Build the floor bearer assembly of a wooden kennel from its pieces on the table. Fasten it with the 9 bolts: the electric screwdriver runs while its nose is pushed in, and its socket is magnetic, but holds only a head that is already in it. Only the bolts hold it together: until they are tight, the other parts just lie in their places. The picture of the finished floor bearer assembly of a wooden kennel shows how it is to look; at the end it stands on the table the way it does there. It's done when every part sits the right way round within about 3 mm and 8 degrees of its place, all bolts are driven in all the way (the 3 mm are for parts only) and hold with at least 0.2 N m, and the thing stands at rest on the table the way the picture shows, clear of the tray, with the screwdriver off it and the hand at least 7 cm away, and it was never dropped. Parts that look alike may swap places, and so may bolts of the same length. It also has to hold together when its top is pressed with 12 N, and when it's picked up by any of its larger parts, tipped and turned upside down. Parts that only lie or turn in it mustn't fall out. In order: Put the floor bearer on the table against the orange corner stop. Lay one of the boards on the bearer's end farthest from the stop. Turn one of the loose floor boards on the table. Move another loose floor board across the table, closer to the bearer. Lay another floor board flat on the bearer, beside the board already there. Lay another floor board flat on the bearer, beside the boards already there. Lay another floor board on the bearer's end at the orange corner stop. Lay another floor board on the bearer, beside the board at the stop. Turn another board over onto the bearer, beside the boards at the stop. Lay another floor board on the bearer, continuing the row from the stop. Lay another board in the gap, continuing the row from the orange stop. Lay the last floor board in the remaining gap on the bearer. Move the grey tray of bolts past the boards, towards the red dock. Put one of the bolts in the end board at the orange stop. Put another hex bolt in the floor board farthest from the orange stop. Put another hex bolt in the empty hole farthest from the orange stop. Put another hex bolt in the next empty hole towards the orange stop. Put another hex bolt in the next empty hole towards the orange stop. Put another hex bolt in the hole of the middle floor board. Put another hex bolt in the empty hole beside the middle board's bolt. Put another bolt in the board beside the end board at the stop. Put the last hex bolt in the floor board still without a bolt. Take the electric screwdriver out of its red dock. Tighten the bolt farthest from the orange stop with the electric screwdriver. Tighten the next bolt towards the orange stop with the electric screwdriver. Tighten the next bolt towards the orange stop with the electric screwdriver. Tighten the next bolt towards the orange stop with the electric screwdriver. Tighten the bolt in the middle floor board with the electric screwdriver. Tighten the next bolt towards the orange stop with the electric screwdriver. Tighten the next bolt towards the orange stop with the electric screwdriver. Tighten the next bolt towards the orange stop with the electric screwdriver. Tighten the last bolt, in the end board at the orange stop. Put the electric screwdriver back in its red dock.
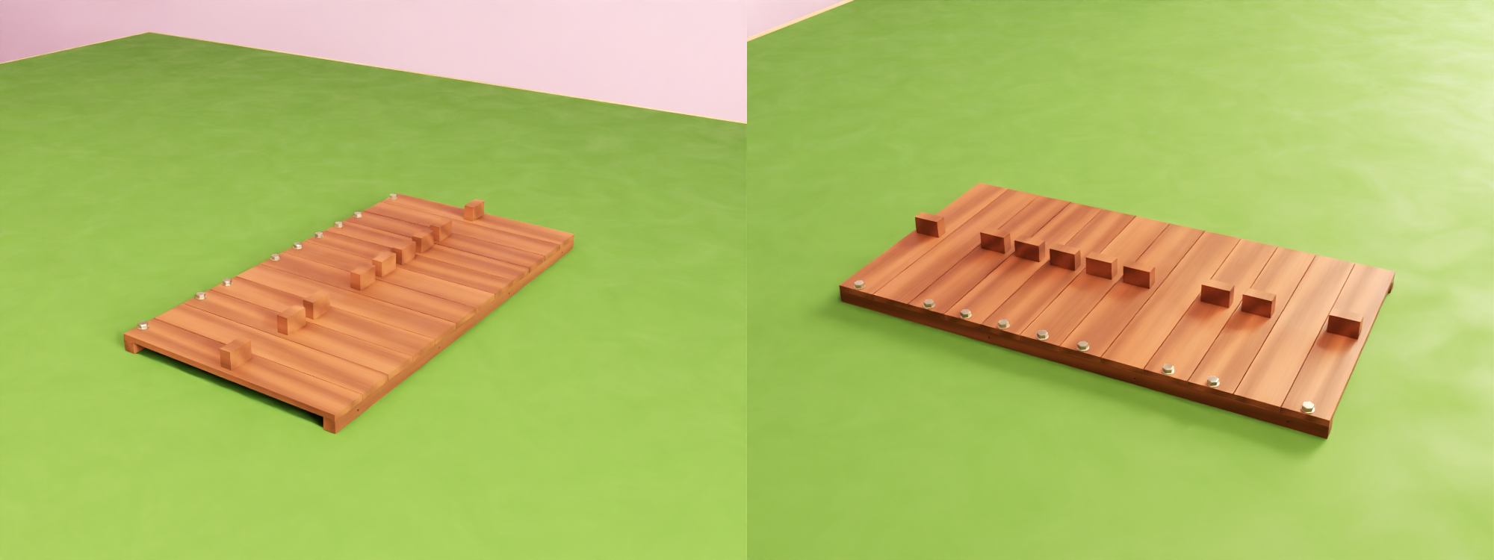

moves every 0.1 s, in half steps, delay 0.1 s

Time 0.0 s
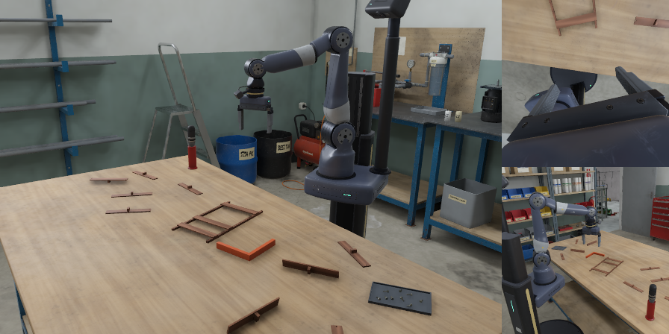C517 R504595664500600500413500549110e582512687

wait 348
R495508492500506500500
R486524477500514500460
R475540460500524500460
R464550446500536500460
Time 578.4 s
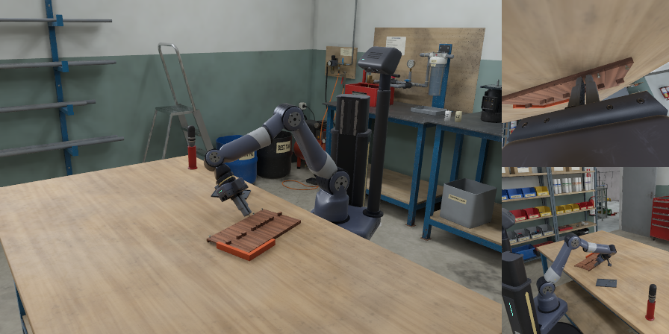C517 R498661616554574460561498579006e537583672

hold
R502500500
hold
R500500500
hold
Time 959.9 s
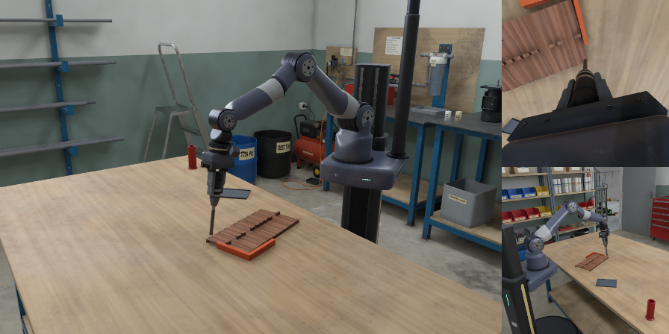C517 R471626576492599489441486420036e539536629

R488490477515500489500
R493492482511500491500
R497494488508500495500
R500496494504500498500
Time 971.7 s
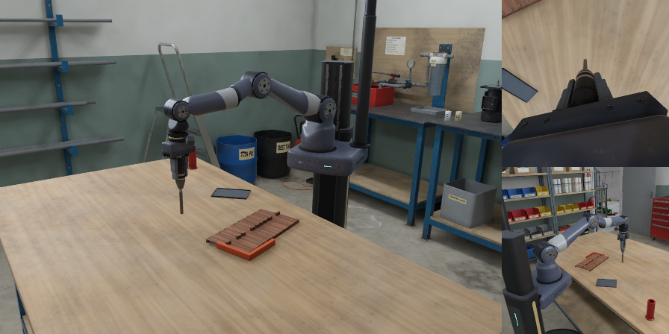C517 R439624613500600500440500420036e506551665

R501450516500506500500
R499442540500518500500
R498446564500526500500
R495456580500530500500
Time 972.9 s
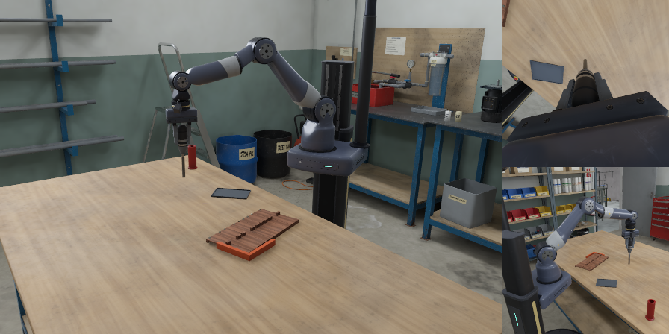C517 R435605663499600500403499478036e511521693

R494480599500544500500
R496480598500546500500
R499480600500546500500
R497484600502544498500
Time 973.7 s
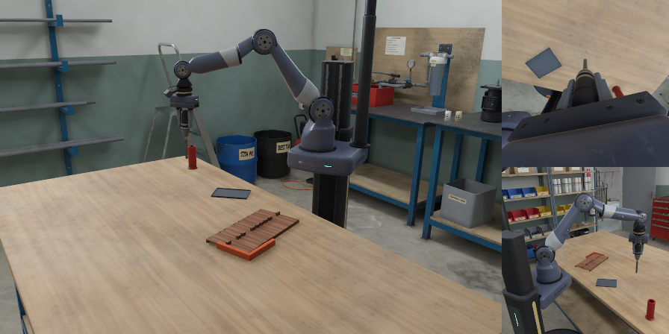C517 R433599707500600500411500545036e513515713

R492486599502544500500
R492484597502544500500
R492482597500542500500
R495484603500540500500
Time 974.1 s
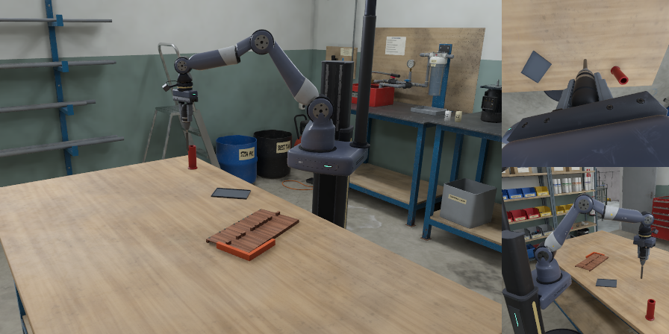C517 R430597729501600500431500572036e511516722

R497484604500538500500
R501482604502538500500
R499480600502538502500
R496484596500536502500
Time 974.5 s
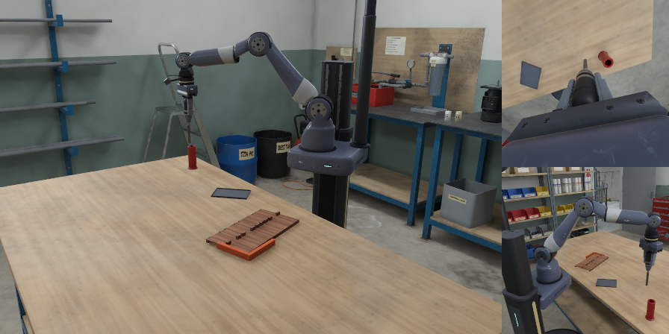C517 R430593751500600500455500589036e510518732

R498494588500532500500
R499508572502526500500
R499518550502520500500
R500522526500514500500
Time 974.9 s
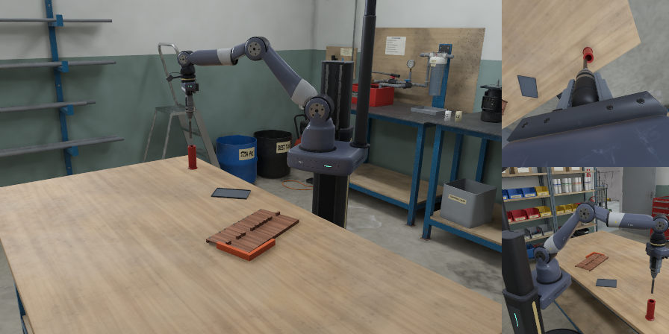C517 R429595768501600500474500597036e507524740

R498518506500508500500
hold
R502500498
hold
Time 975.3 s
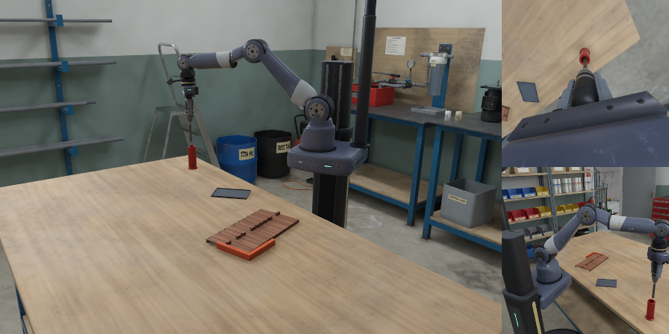C517 R428598769501600500478500597036e506525741

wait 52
R504498500
R506506498
R508512497
R508516497500500502500
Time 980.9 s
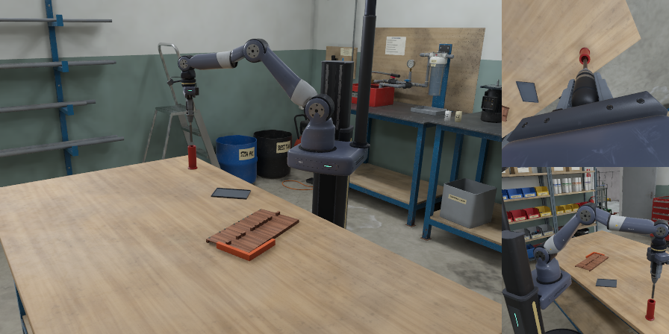C517 R429600768501600500477500597036e507525741

R506518498
R504526498
R502536498
R502546500
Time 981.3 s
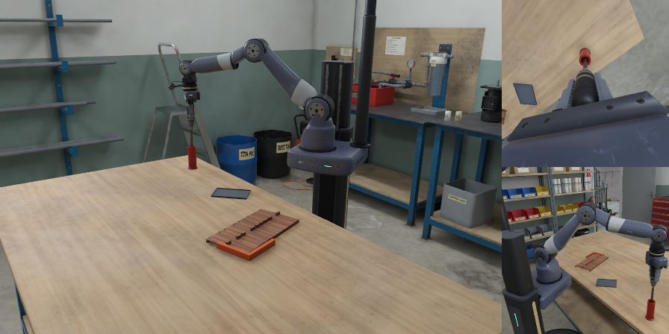C517 R430607768500600500477500597036e506525741

R500550500
R500552500
R502552498
R502548498
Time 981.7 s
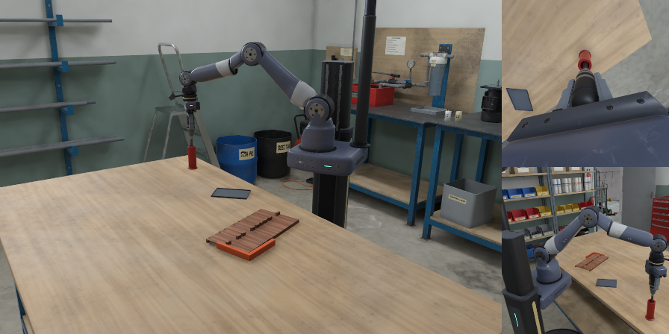C517 R429619768500600500478500597036e503529742

R502542498
R502534498
R502526498
R502516498
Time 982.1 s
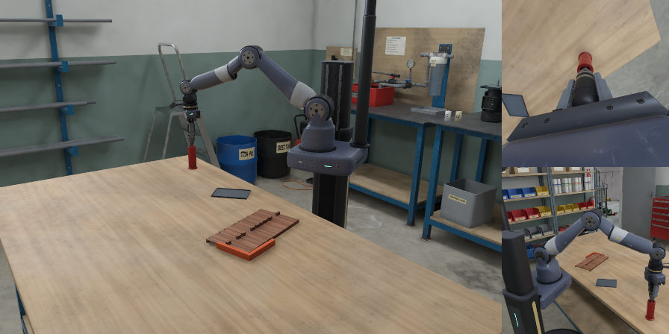C517 R429627768500600500478500597036e501532743

R502506500
R502500500
R502498500
hold
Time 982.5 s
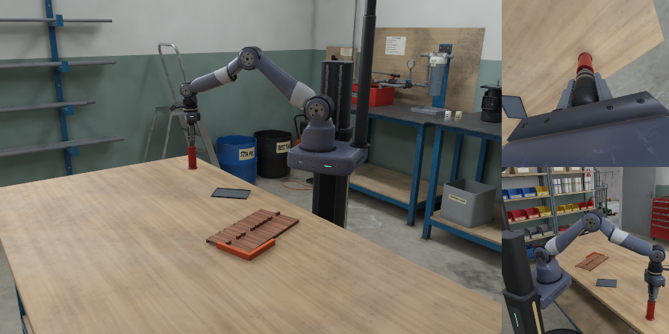C517 R430629768500600500478500597036e501533743

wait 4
R502498498
R500502498
R500502498
R500502498
R502500500
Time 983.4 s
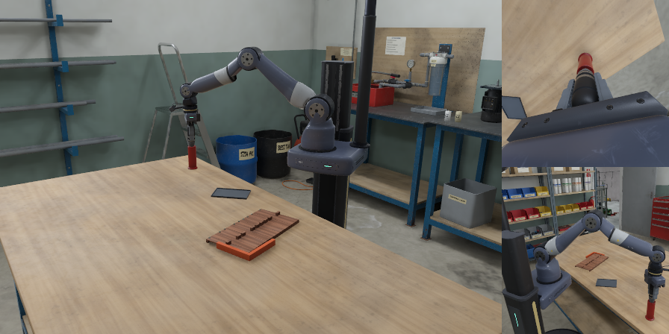C517 R429630768500600500478500597036e501533743

R502502500
R502502500
R502494498
R500492498
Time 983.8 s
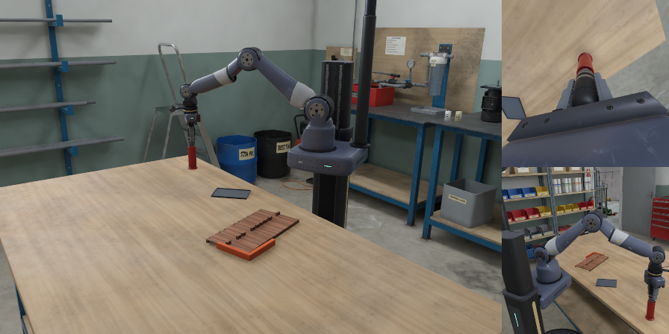C517 R430630768501600500478500597036e501534743

hold
hold
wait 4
R502500500500500500523
hold
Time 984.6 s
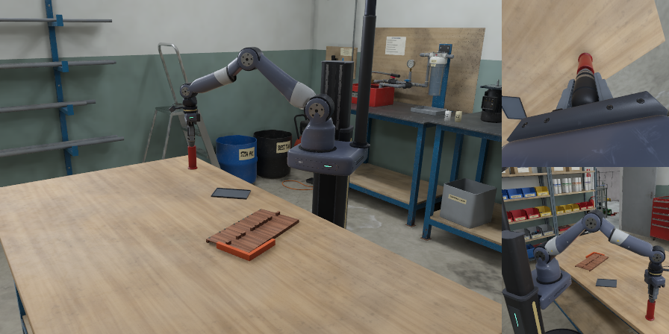C517 R429630768500600500478500597036e500534743

R502498500
hold
hold
hold
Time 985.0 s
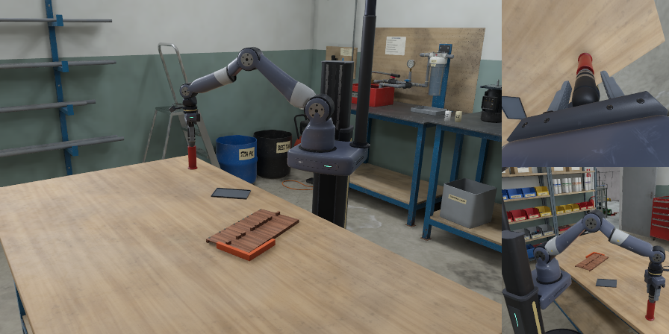C517 R429630768501600500478500597059e500534743

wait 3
R502490498
R502480498
R502464498
R500452498
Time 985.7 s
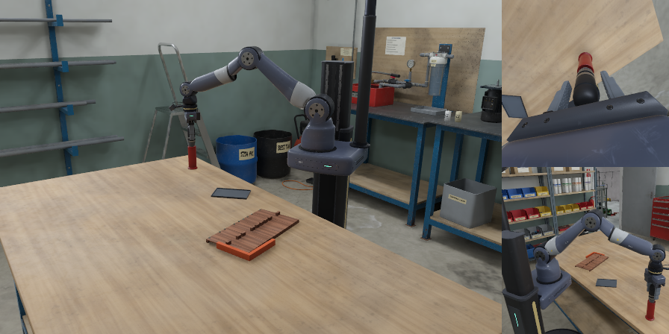C517 R429626768501600500478500597059e502532742

R500442498
R500436498
R500430500
R502432500
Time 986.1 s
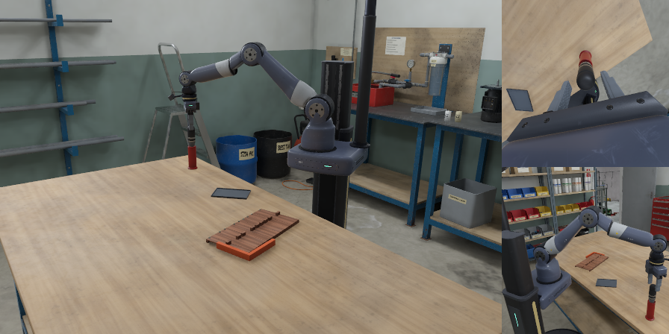C517 R429612768500600500477500597059e505527741

R502440500
R504454500
R504474500
R502490500
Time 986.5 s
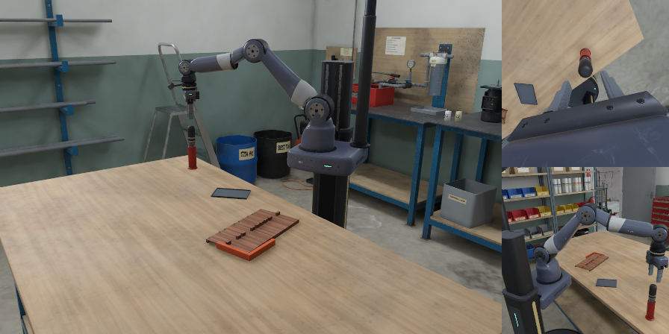C517 R429602768500600500477500597059e507525741

hold
hold
hold
hold
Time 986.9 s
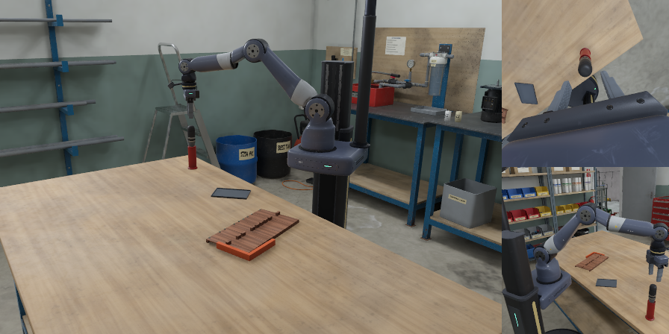C517 R429602768501600500477500597059e507525741

hold
hold
hold
hold
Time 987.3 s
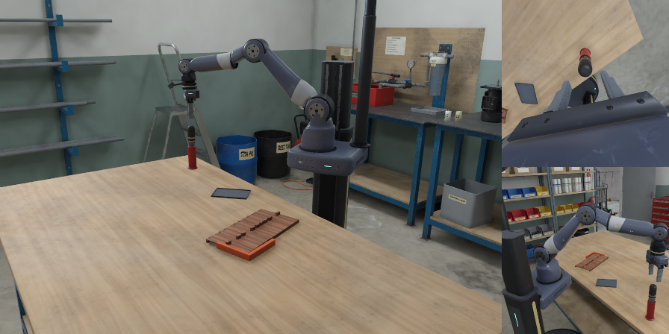C517 R429602768501600500477500597059e507525741

done
